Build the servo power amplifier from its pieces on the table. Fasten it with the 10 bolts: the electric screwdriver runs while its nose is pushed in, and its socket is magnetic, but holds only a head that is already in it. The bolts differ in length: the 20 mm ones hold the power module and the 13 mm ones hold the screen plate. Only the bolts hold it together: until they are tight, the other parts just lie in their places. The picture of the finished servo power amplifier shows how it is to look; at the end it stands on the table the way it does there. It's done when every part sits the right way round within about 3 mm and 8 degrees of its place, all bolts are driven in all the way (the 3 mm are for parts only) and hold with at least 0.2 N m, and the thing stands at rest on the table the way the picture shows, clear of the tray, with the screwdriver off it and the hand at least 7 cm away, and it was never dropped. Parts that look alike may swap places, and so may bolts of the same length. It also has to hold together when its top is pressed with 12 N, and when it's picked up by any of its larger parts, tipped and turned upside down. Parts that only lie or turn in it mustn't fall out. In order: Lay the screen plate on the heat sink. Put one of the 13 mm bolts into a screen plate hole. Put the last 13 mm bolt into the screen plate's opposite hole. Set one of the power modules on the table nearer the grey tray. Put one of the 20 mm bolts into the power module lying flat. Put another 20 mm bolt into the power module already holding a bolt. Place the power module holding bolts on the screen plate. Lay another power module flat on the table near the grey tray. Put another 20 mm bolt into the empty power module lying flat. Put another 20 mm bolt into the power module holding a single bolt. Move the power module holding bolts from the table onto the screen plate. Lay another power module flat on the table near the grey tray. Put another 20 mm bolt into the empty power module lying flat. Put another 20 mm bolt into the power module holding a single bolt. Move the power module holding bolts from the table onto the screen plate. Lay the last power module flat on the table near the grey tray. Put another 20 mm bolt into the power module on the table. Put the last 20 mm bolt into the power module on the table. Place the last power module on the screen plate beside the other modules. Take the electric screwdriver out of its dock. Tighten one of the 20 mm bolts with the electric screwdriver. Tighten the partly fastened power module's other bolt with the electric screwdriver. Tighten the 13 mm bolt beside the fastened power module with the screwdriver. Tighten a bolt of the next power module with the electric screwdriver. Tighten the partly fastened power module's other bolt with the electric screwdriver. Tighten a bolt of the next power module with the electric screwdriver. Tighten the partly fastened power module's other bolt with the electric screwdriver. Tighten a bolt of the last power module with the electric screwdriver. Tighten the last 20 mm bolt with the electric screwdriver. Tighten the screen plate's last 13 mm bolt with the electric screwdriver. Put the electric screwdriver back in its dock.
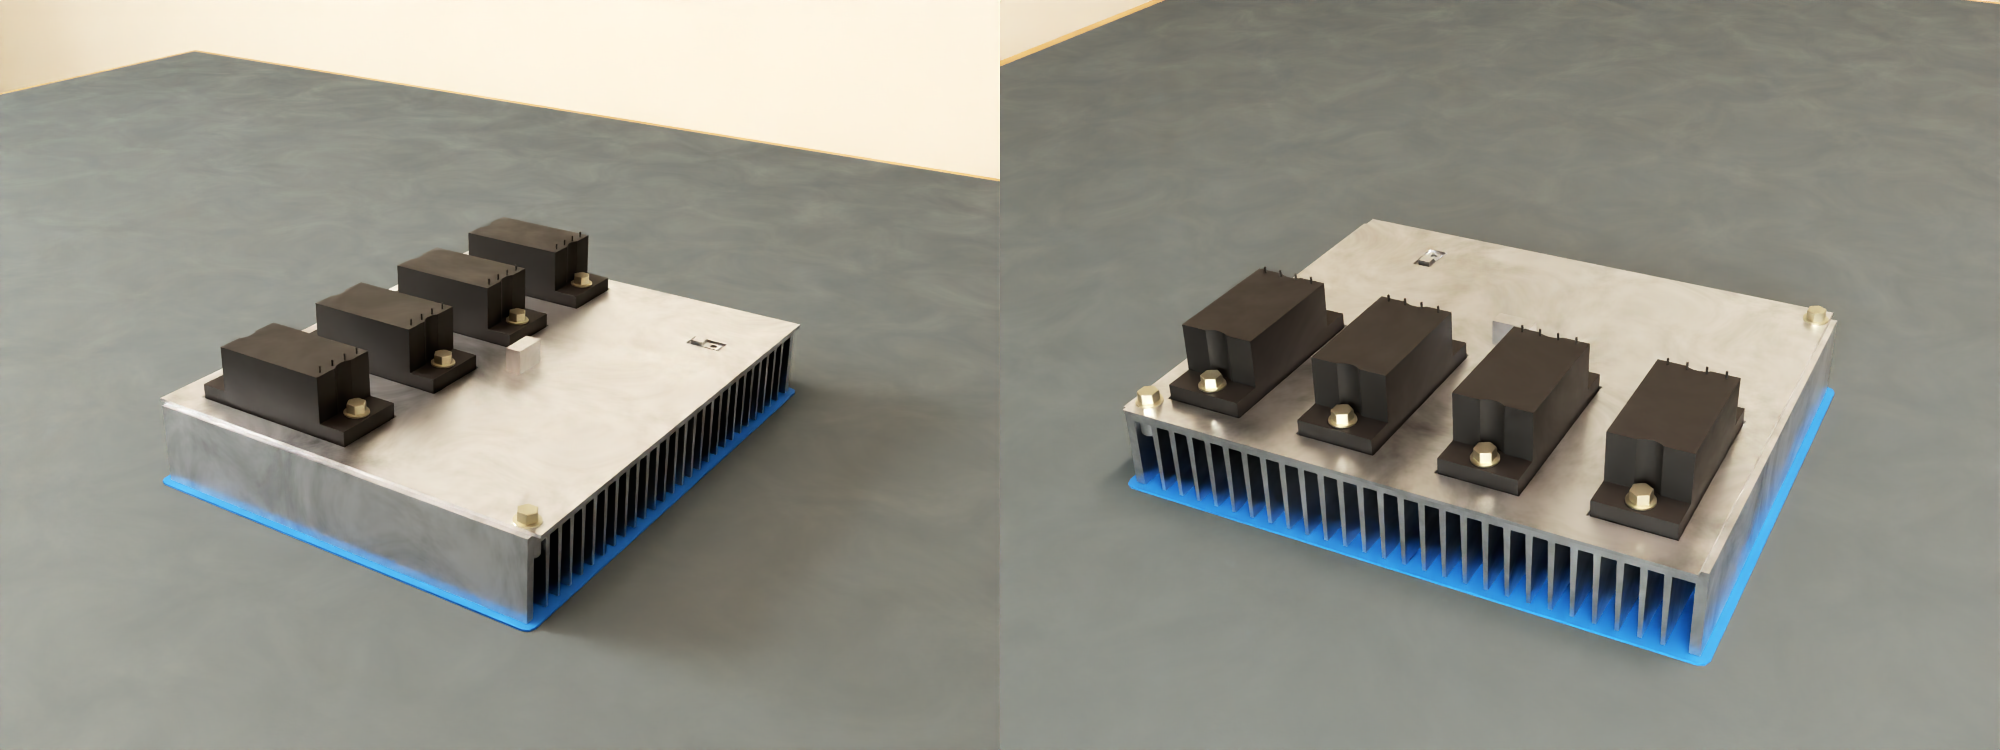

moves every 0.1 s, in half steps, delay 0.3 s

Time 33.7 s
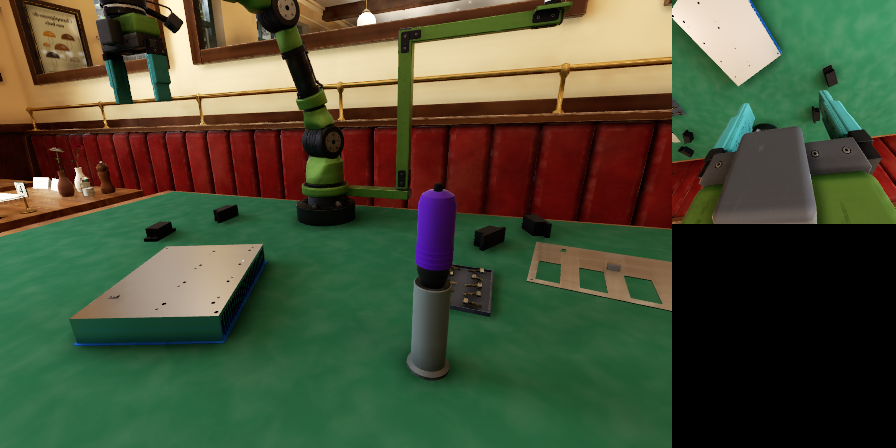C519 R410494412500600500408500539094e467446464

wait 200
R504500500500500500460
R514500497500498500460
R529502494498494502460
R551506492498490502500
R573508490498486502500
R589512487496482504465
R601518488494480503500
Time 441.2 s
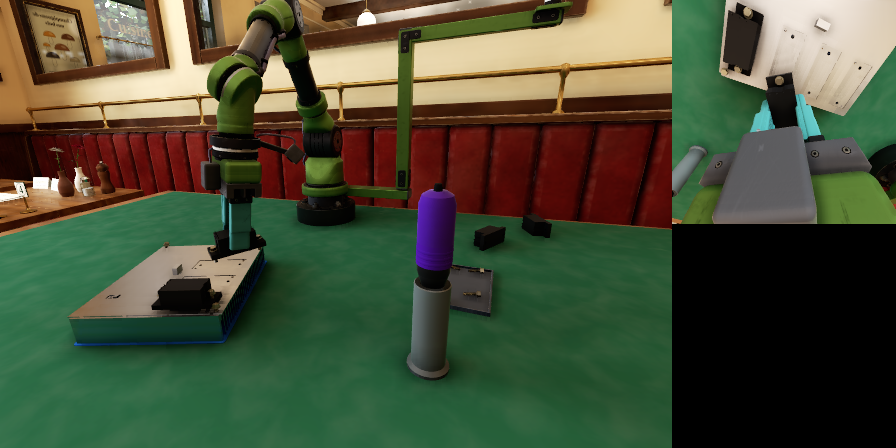C519 R456549371487599499453495588033e472456440

R475520492496530504500
R486516497498516502500
R496512500498506502500
R498506500
R500502500500500500500
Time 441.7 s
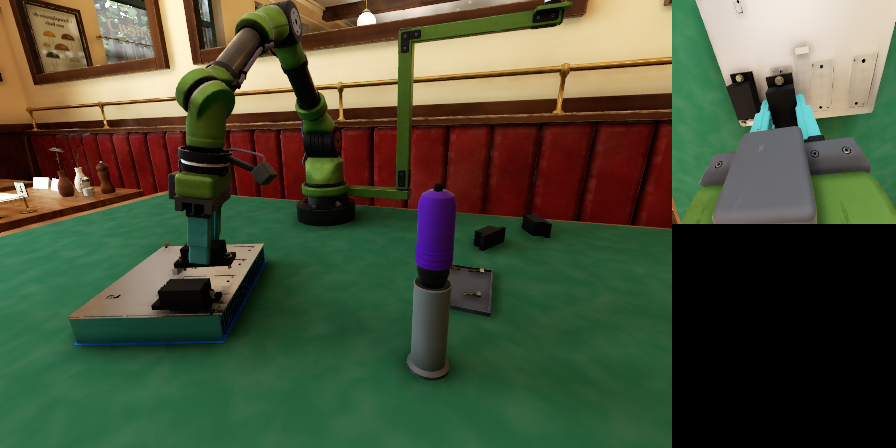C519 R446553368483599500497499600033e471460435

hold
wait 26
R500502500
R500506502500502498500
R500512502
R498516502
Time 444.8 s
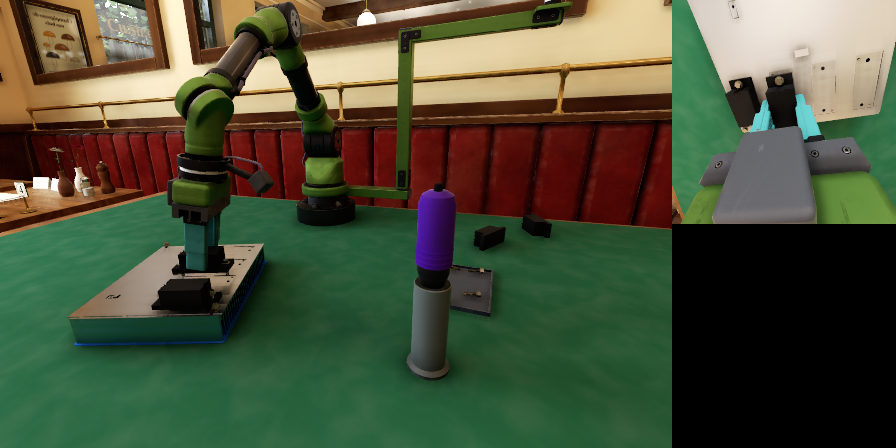C519 R445555368482598500500500600033e471461434

R498516502
R498514500
R500510498
R500506500
hold
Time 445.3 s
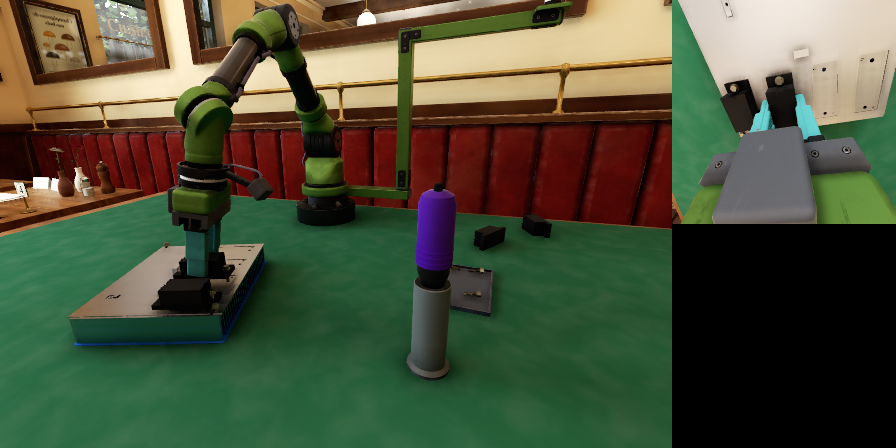C519 R445558368483599500501500600033e470462433

hold
R500500500
hold
hold
hold
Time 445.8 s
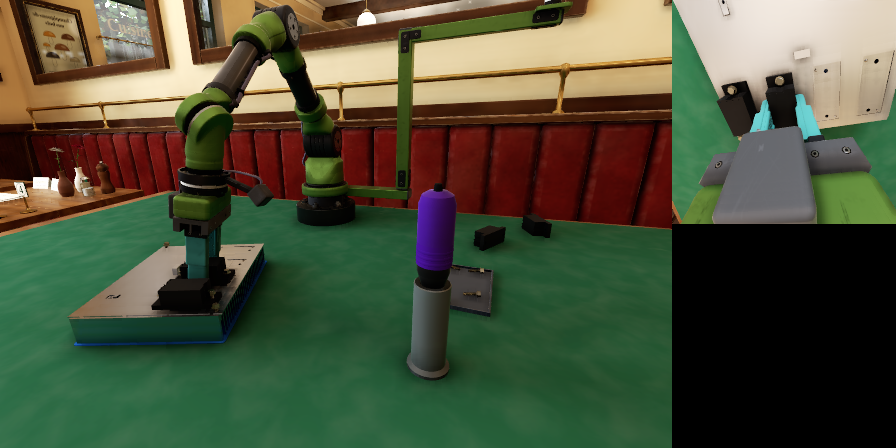C519 R445560368483599500501500600033e470462432

hold
hold
R500502498
R500504500
R500506500
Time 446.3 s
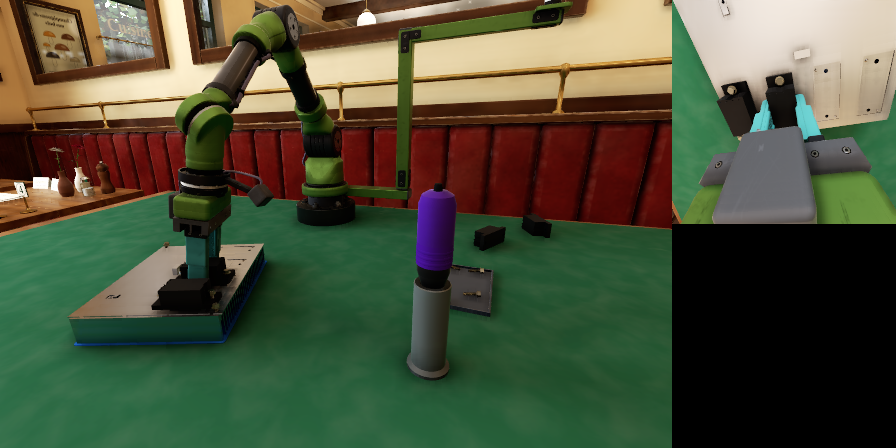C519 R445560368483599500501500600033e470462432

R502506500
R502506500
R502506500
hold
R502508500
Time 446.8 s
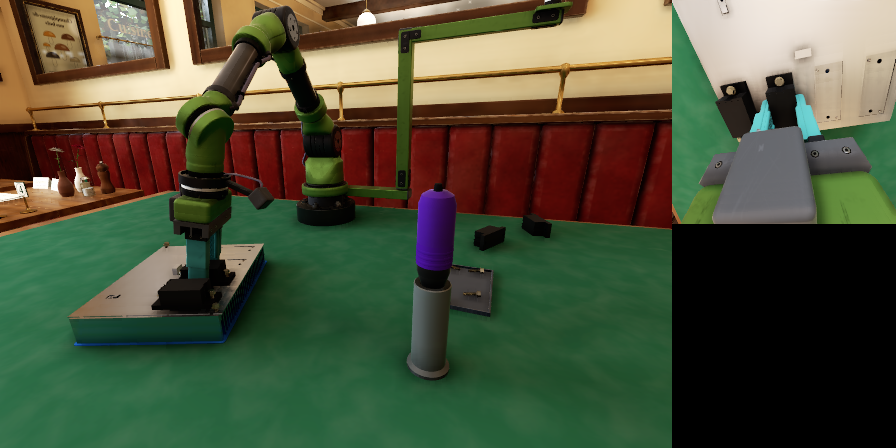C519 R445561368483599500501500600033e470463432

hold
hold
hold
hold
hold
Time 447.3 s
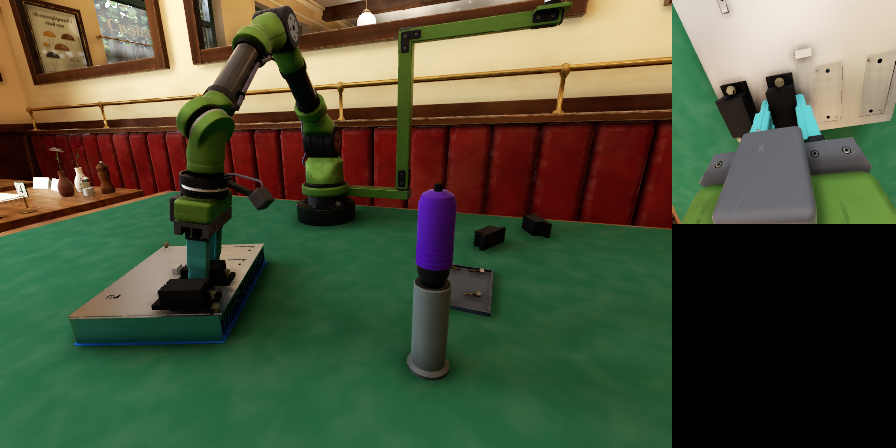C519 R445561368483599500501500600033e470463432

hold
hold
hold
hold
hold
hold
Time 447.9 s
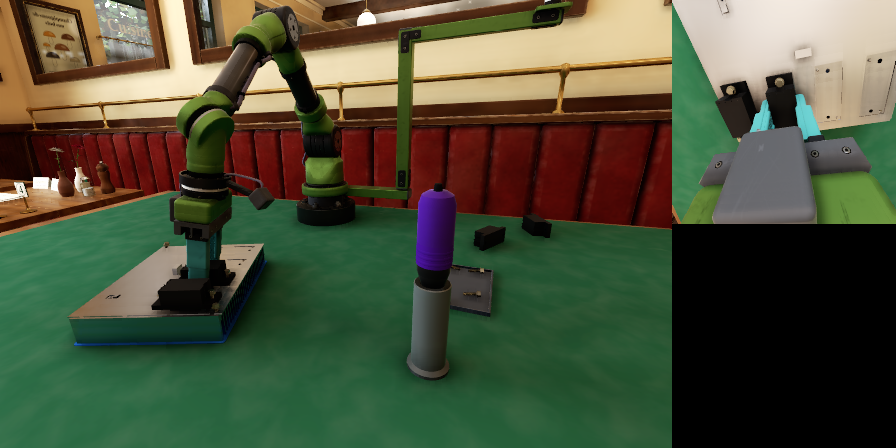C519 R445561368483599500501500600033e470463432

hold
hold
hold
hold
hold
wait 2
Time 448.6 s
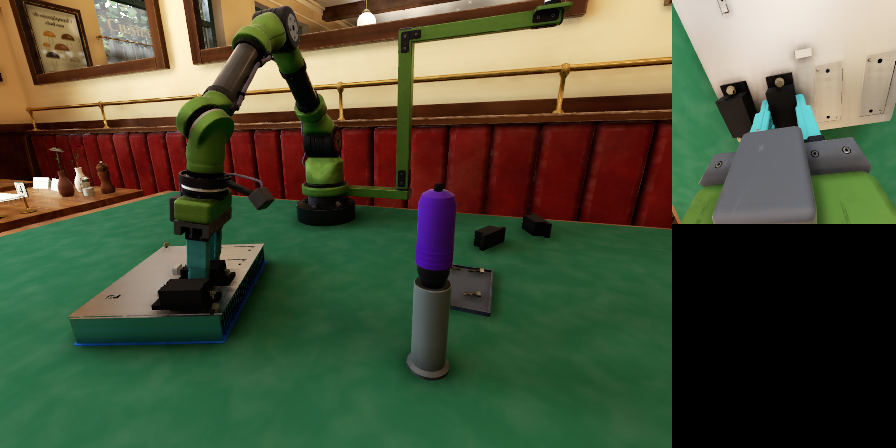C519 R445561368483599500501500600033e470463432

hold
hold
hold
hold
hold
hold
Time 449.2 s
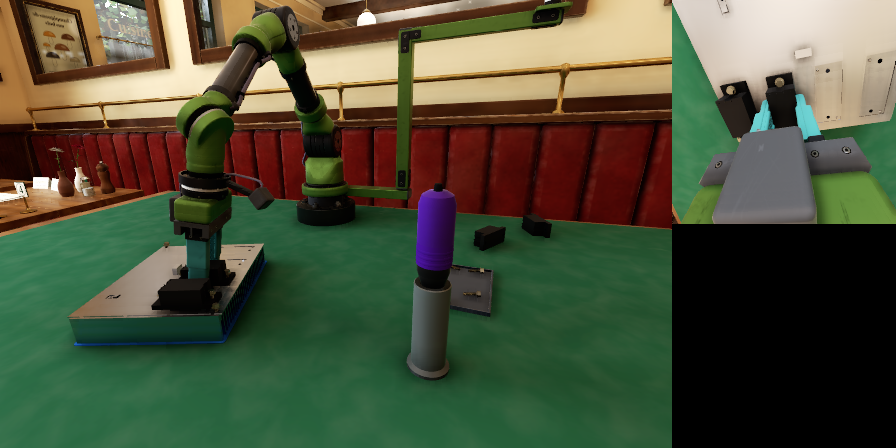C519 R445561368483599500501500600033e470463432

hold
hold
hold
hold
hold
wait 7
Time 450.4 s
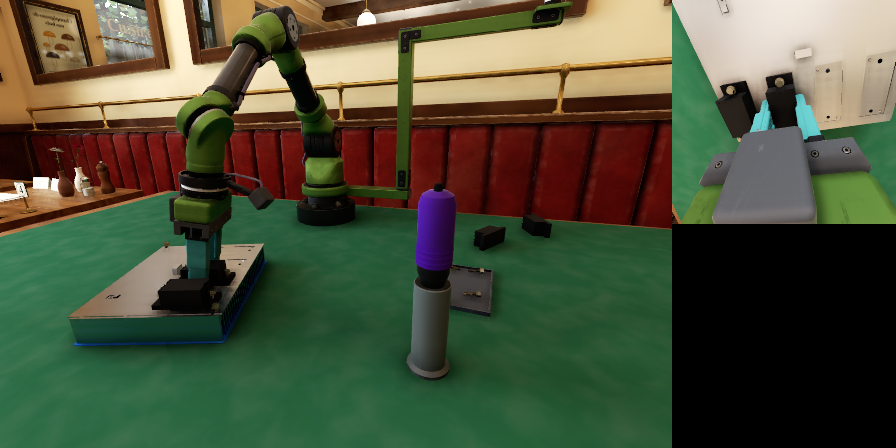C519 R445561368483599500501500600033e470463432

hold
hold
hold
hold
hold
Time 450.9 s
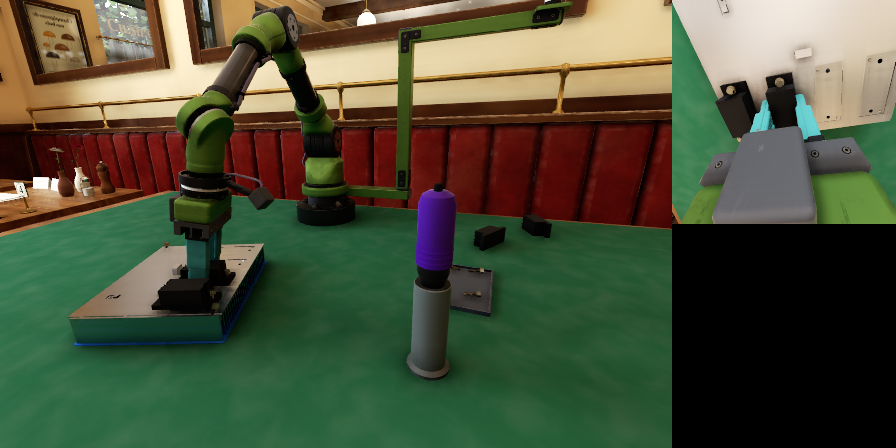C519 R445561368483599500501500600033e470463432

hold
hold
hold
hold
hold
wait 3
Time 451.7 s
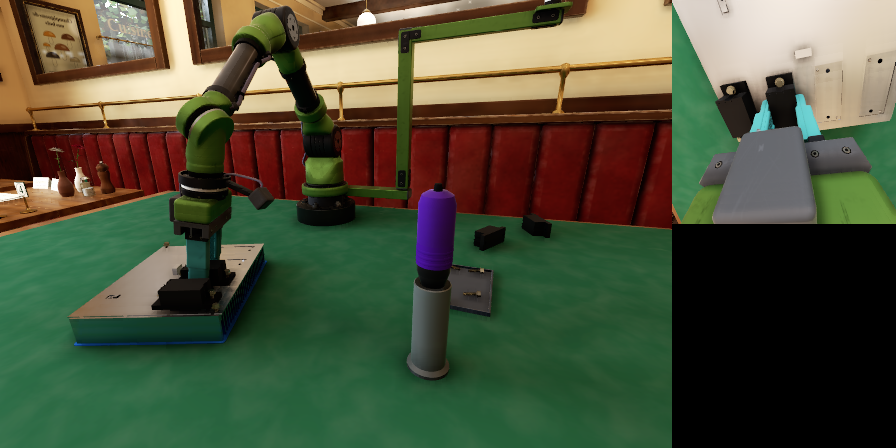C519 R445561368483599500501500600033e470463432

hold
hold
hold
hold
hold
hold
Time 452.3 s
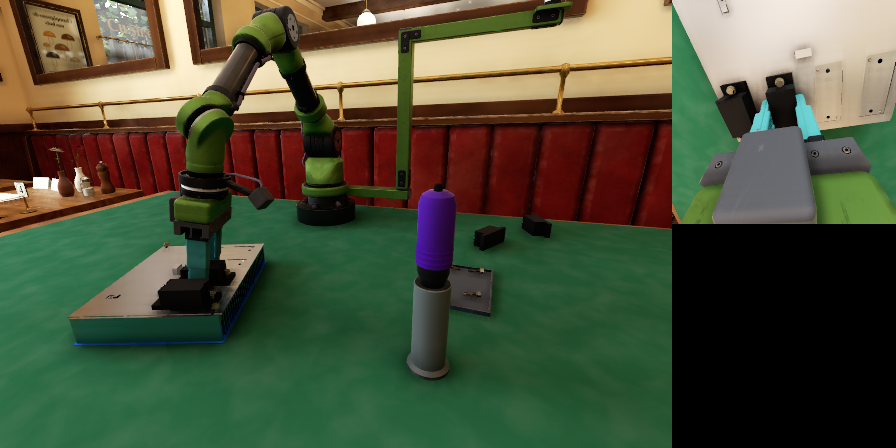C519 R445561368483599500501500600033e470463432

hold
hold
hold
hold
hold
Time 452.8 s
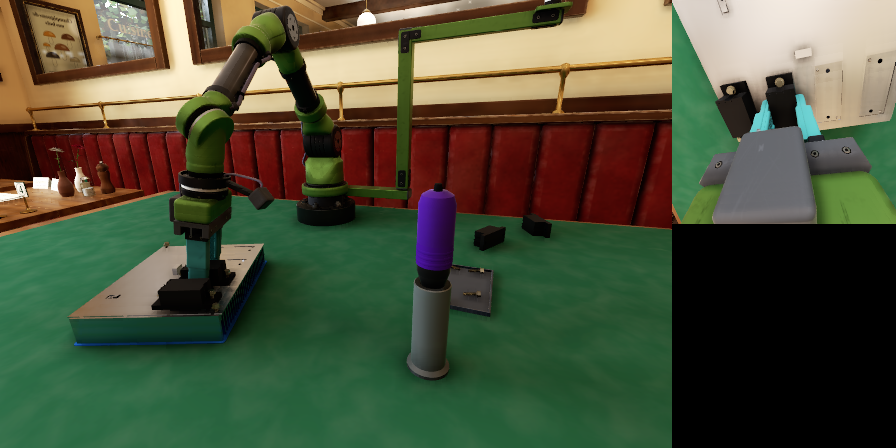C519 R445561368483599500501500600033e470463432

hold
R502508502500500500515
R502508502500500500511
hold
hold
hold
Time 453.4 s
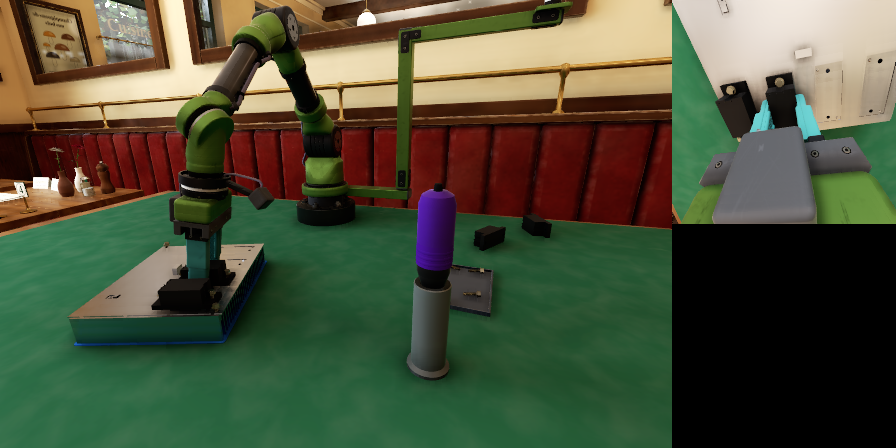C519 R445561368483599500500500600033e470463432

hold
R498498500
R498494500
R500488500
R500480500
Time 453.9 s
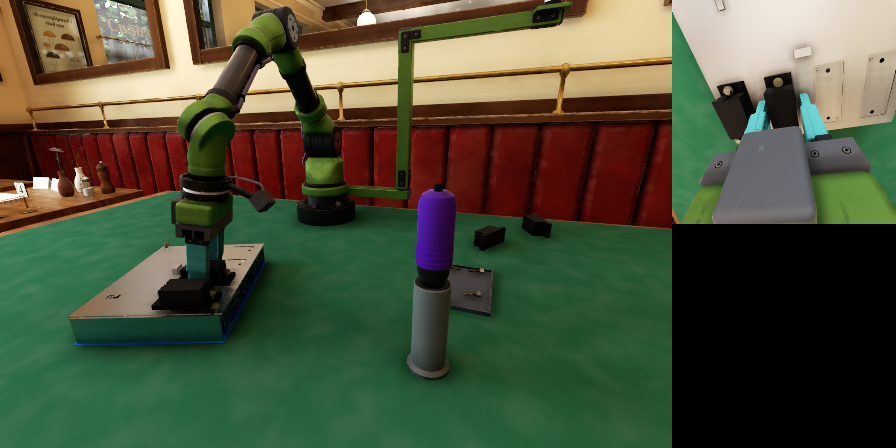C519 R445562368483599500501500600044e470463432

R500472500
R498464500
R506460498496500498500
R522462498489502493500
R546468496477504488528
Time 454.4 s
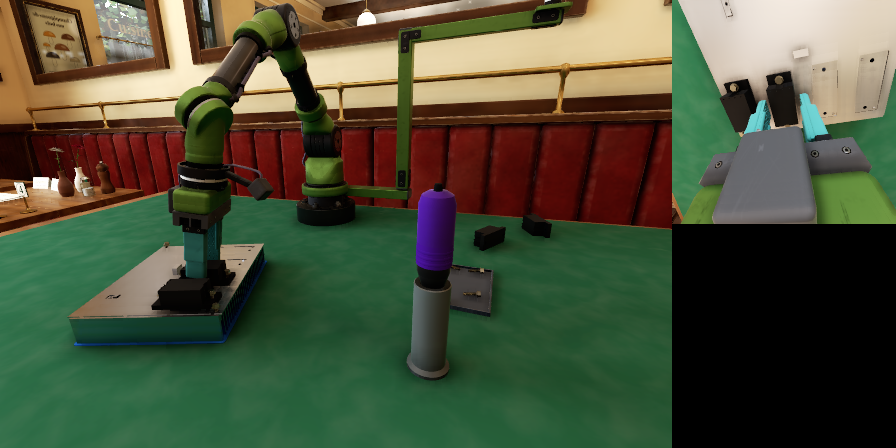C519 R445557368483599500501500600044e470461433

R571472496467508481500
R588478499460510475500
R602484502456510468500
R608488507459512467500
R607492511463512467500e496480552
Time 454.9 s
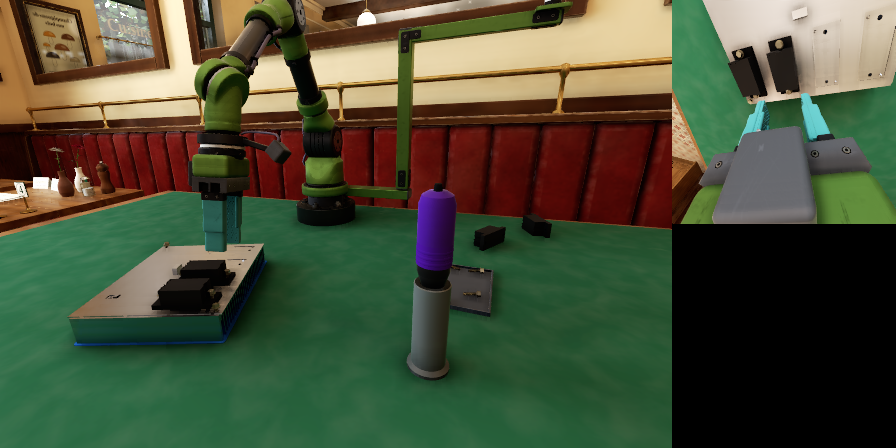C519 R457548367494598480506520598055e473454443

R607494515468512469500
R605492519472512474500
R602494524476514480500
R598498530479516486500
R598498532481518490500
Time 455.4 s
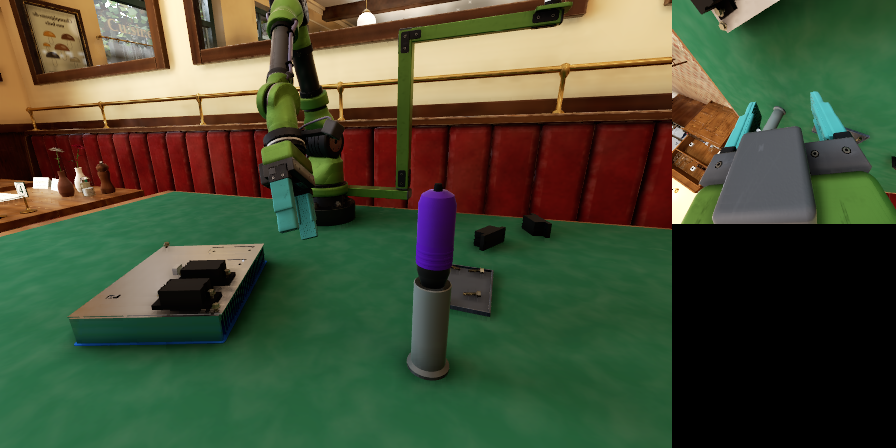C519 R486545370517583447526548584072e474446459

R594498534480518494500
R591500538480520498500
R589500541478520500500
R587502545476520498500
R584504547476520496500
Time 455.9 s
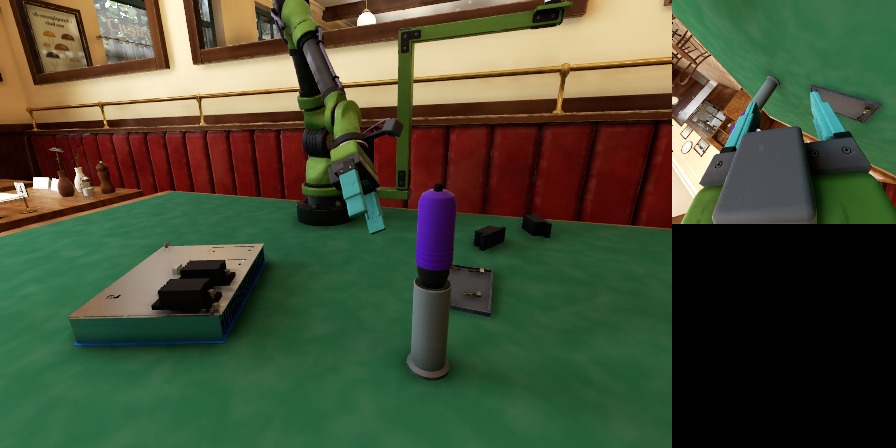C519 R512544379514569429544560567072e474445462

R584508549481516492500
R586510553485512487500
R586512557492508479500
R585514561500504472500e563526471
R585518565511502465500
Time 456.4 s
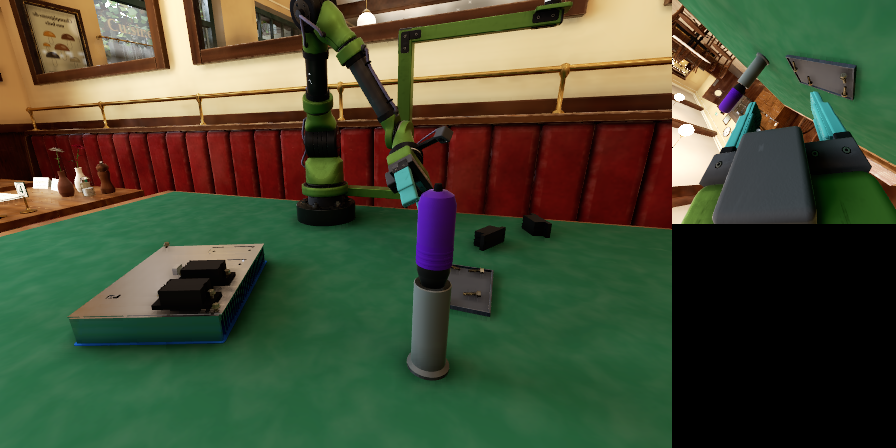C519 R536546393503553416557568546072e488450446

R585522569523498462500e525516486
R583526571533496461500
R577530570543496463500e492516477
R565528565547496468500
R556524557544496474500
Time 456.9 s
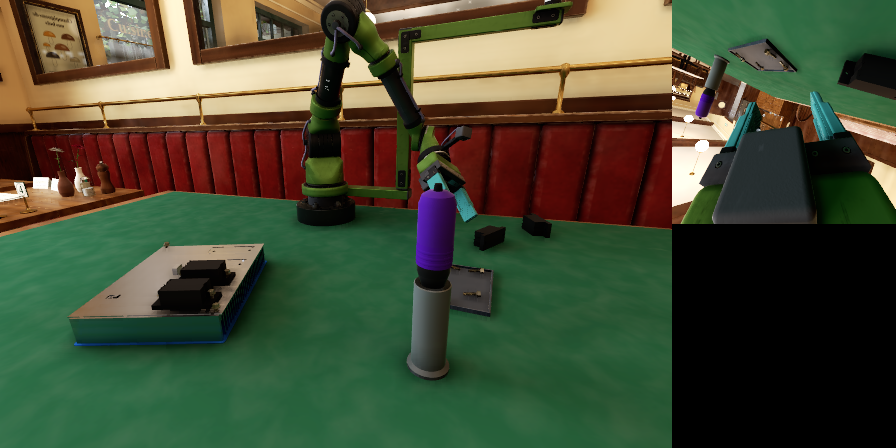C519 R559551410518559421576544549072e503457439

R541520543536496483500e483524466
R526516528525498490500
R513510515515498493500
hold
hold
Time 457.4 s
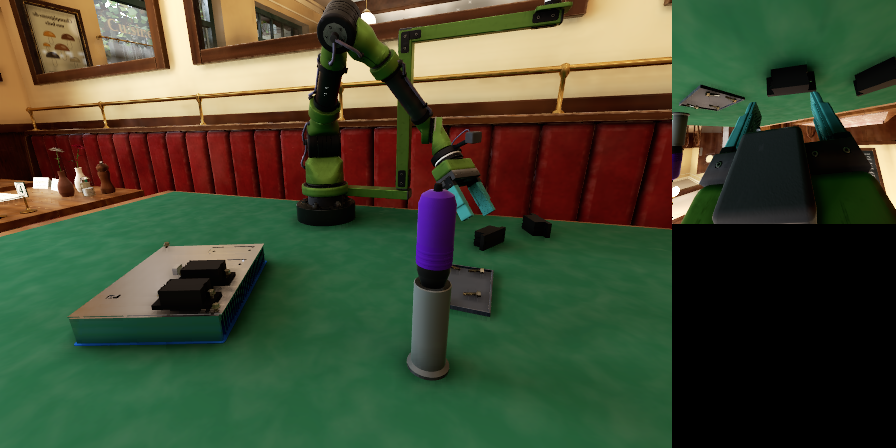C519 R574558426535577447580504560072e500462432

hold
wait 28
R500502500
R500508500
R502518498
R502530496
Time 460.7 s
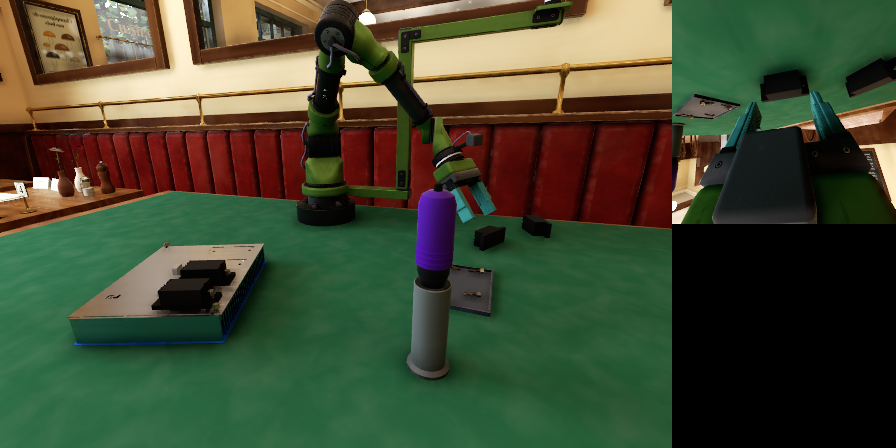C519 R575558427537579451580500560072e499464430

R504538494
R507534493
R507528493
R507520491
R505514492
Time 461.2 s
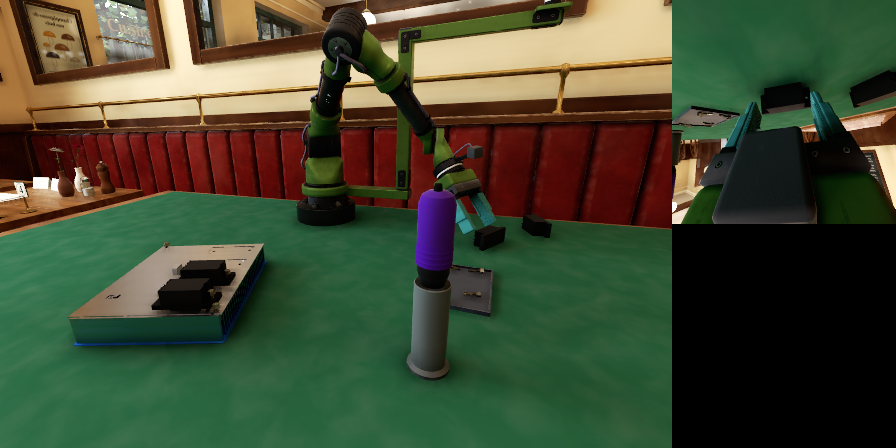C519 R576566426537579451580500560072e503468426

R504508494e503512490
R502504496
hold
hold
hold
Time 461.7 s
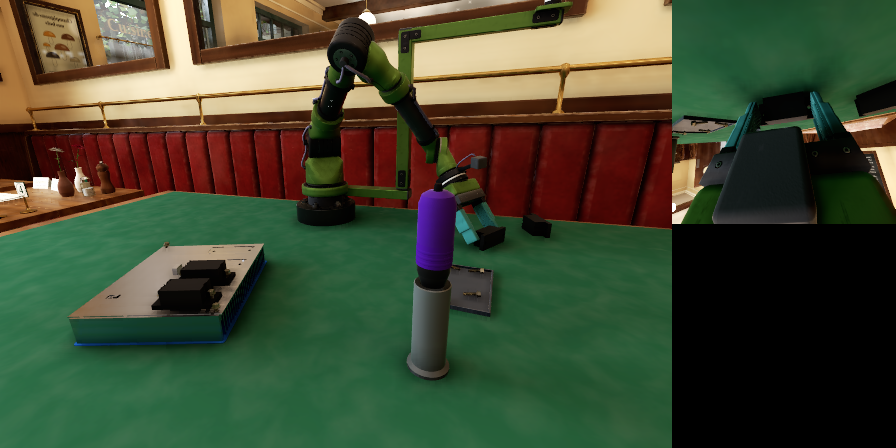C519 R577570424537579451580500560072e506473423

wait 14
R500500500500500500460
R500500500500500500460
R500500500500500500460
hold
R500500500500500500460
R500500500500500500460
R500500500500500500490
R500500500500500500490
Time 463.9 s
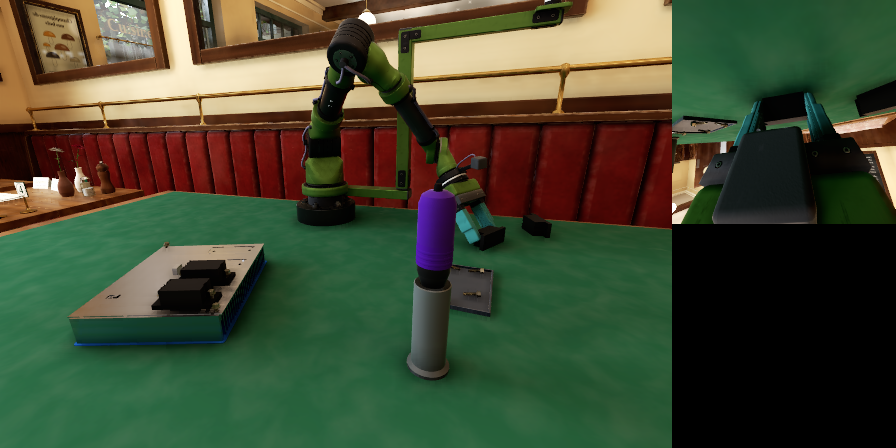C519 R577570424537579451580500560057e505473423

R500500500500500500490
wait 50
R500496500
R502490500
R502480498498500500500
R508466495494496498500
R519446491489488493500e475476512
R533430487483480487500
R547420488475468484500
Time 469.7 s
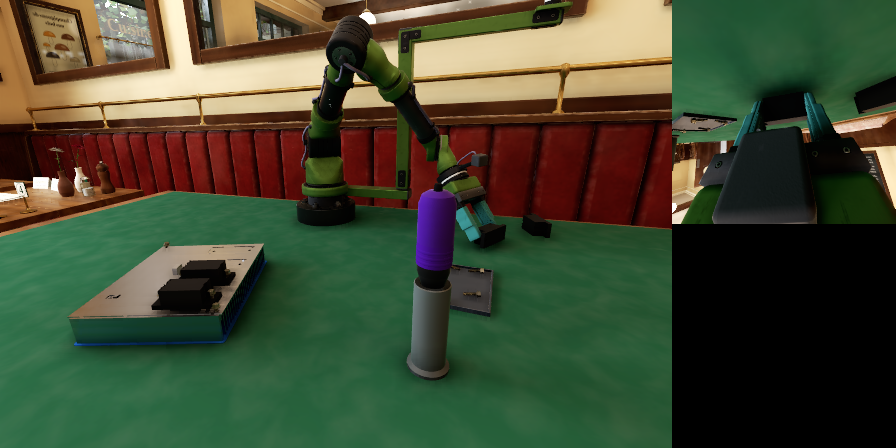C519 R578568424537578451580500560057e505471424

R553418494471458484500
R548428504473452488500e458494499
R537444515474448496500
R522464526477444506500
R504486530481442516500
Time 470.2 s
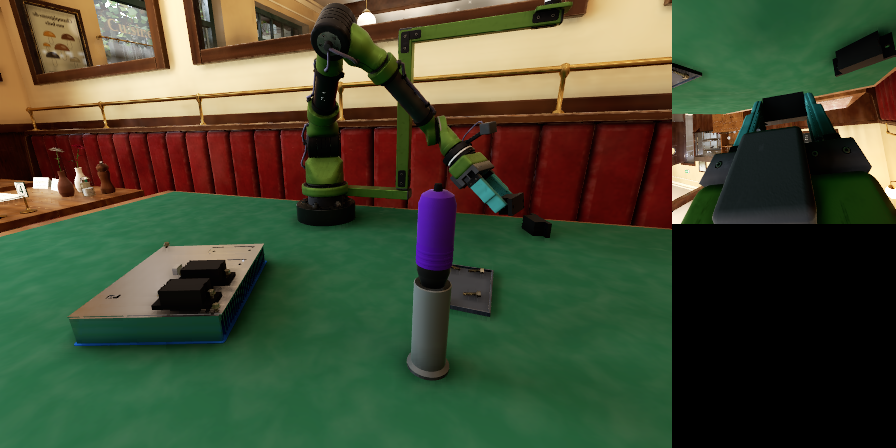C519 R587549421558564449563504577057e497465427

R484506529482444527500
R468520525483452533500
R459530515487462533500
R453534506489470533500
R456532502491476531500
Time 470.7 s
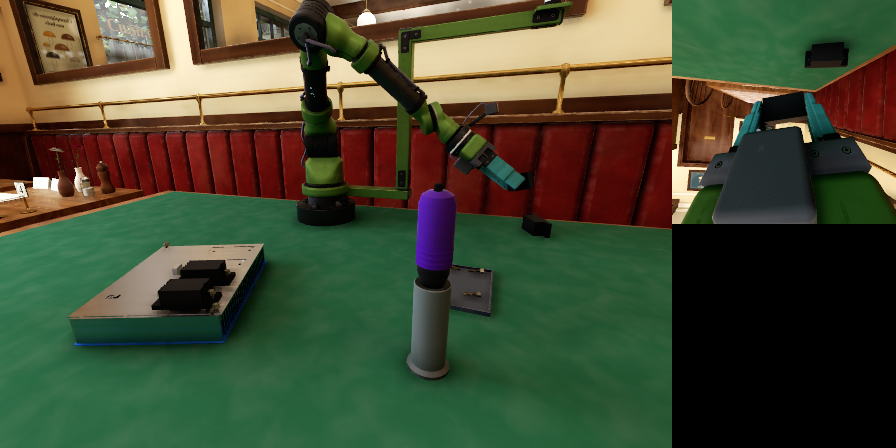C519 R591542428573563472515526596057e487460432

R464522499492484523500
R472508494495490516500
R474508494495494514500
R475510492495494514500
R473514492495494516500
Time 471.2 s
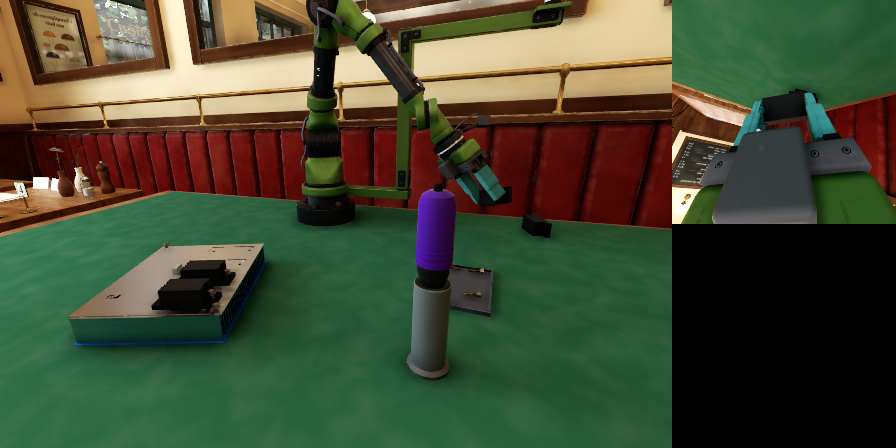C519 R580549429559579483481534592057e496446456

R473512492495492516500
R471514492495492516500
R463516489495492518500
R455516484492492523500
R449516480492492527500
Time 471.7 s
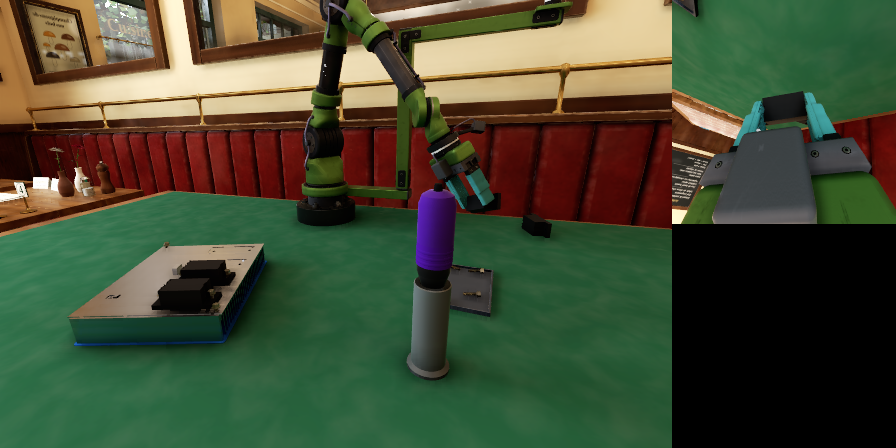C519 R573552428549586483469535588057e502444467

R448516478490492527500
R432516472487490533500
R413516461484488543500
R402510450482490547500
R396506441478492548500
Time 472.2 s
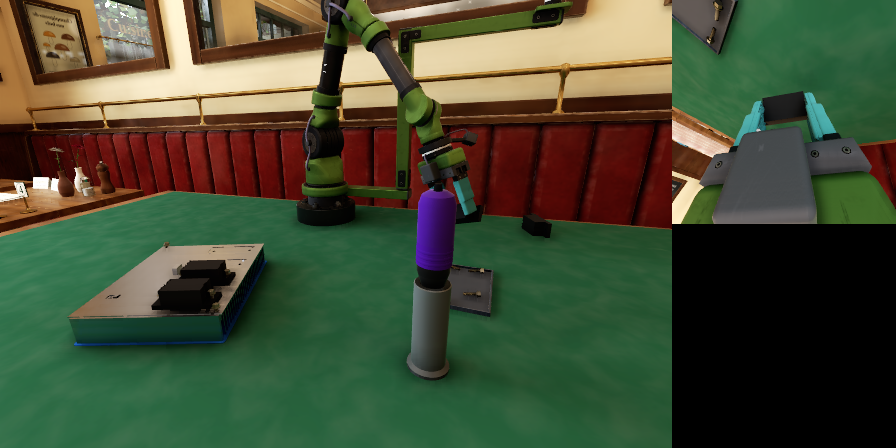C519 R561556423531593479455533583057e502444467

R397502437478492550500e502506476
R397496435476494550500e499508468
R397492431474494548500e501510466
R399494432474492550500e505514458
R407502436476492548500
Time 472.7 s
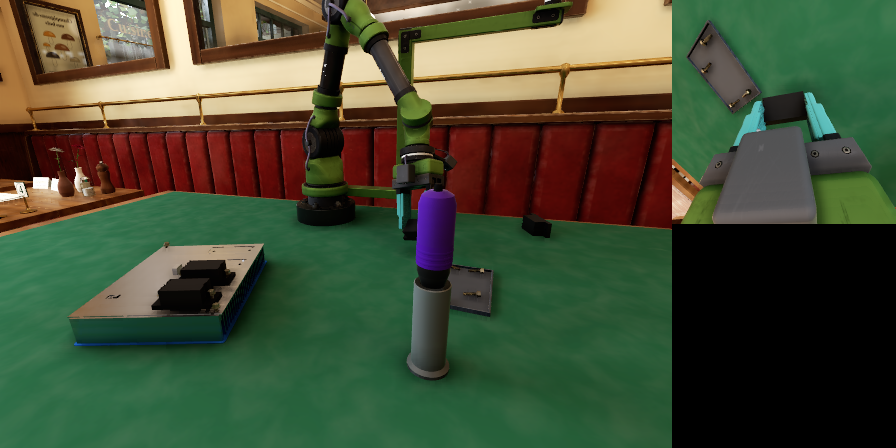C519 R535559409493593464436523573057e503445464

R419514441478492546500
R436524453485492539500e531538436
R452534468490492529500
R471534484495494518500e516534449
R488530495
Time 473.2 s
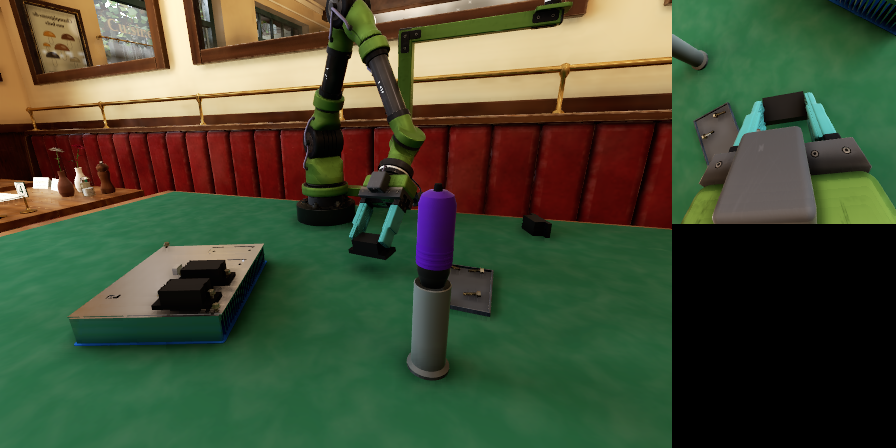C519 R509559391458571443424508565057e507450452

R496520500
R498512500500500500500
R500508500
R500506500
hold
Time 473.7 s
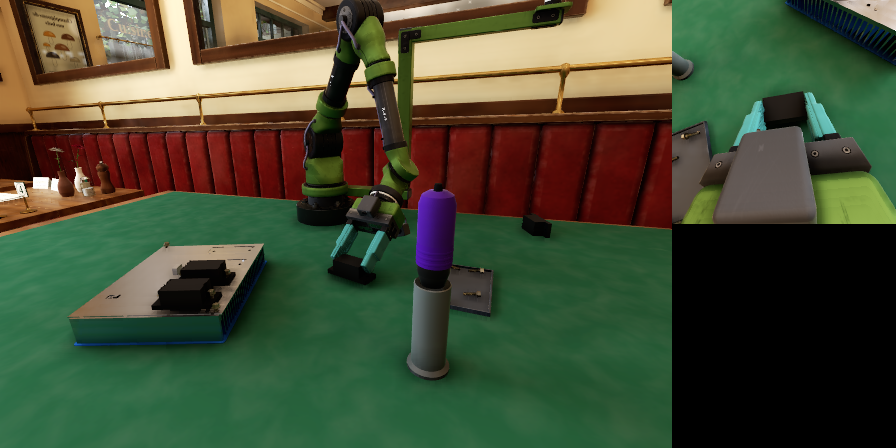C519 R502567387451561438421500561057e511458441

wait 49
R500504500500500500514
R500504500500500500511
hold
hold
hold
hold
hold
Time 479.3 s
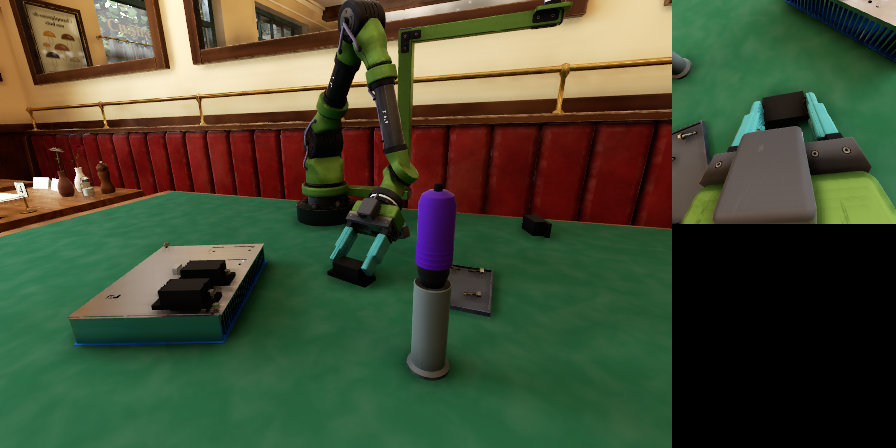C519 R502568387451561438421500562067e511459440

R502496502
R504492504
R507486509
R511478511
R515470511500500498500
R517464507499502492500
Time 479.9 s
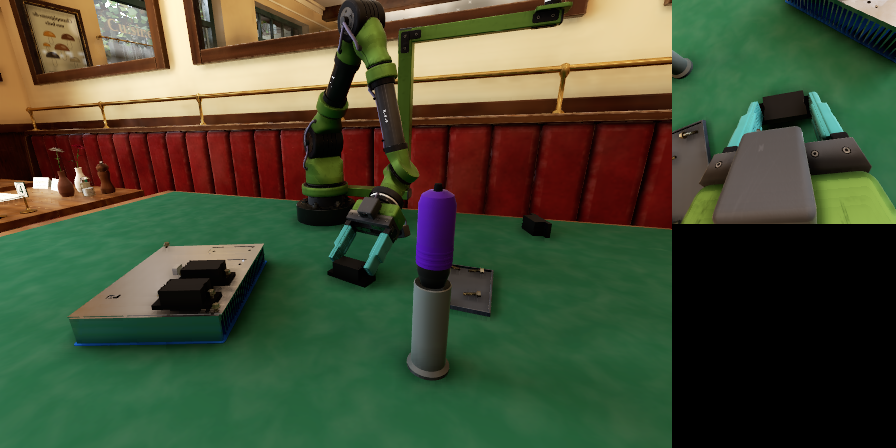C519 R502567387451561438421500562068e511459440

R525462494495504482500
R534462479494508469460
R545464464493512457460
R552468454494514447460
R554476454497516444500
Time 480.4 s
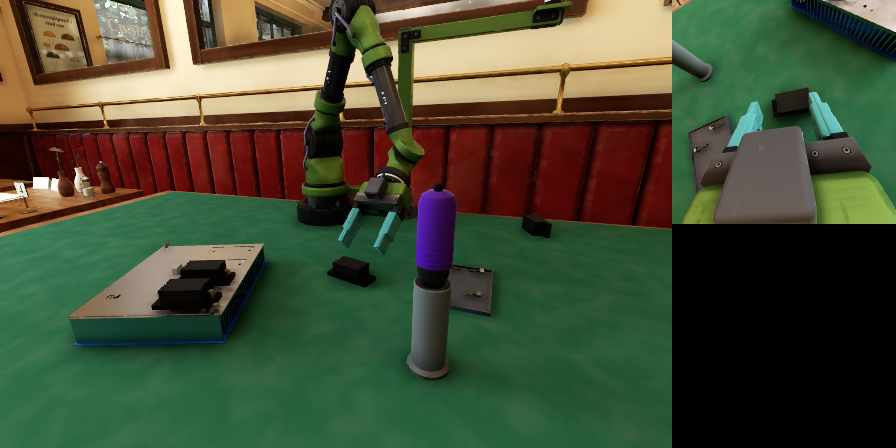C519 R508558388456565437423509563068e507453448

R553482460499518442500
R553486466501520440469
R552490472505522442500
R552494482509522443500
R549498490513522443500
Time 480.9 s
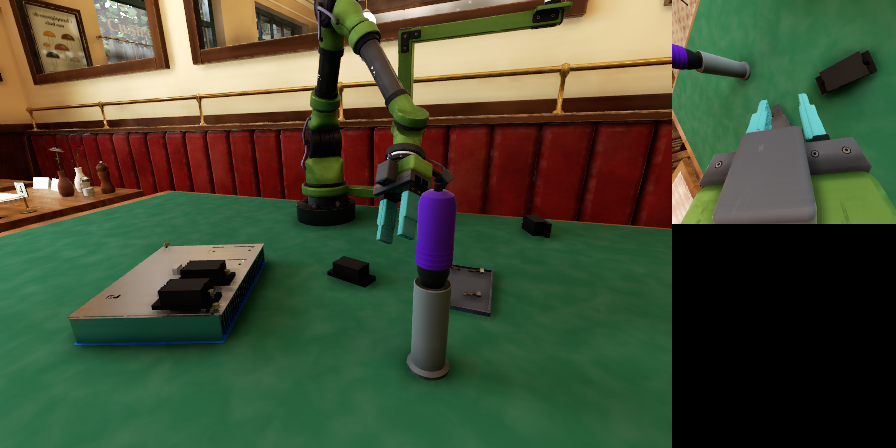C519 R522551377483578440448545573034e499449452

R546502498515522445500
R546506506518522447500
R543510514522524448500
R539512519526524448500
R536516527530522450500
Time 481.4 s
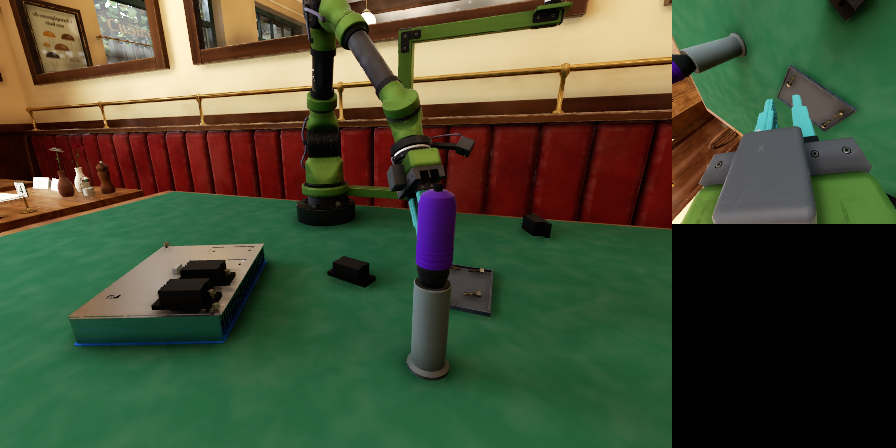C519 R535550374516585450493552585025e493449450

R534520531532522452500
R529526536536522455500
R525530540538520457500
R519530540533518463500
R513530533529514470500
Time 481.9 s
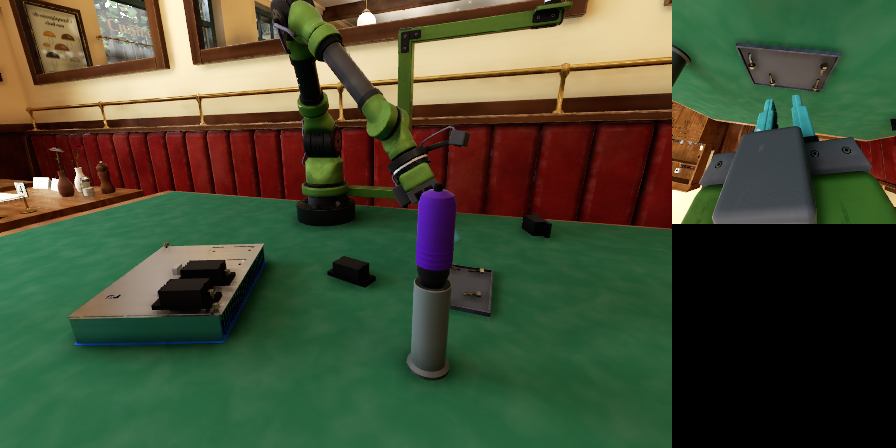C519 R546555381546582466531521593025e478454440

R508524525520508482500
R505516516513504489500
R502510506
R500504502
hold
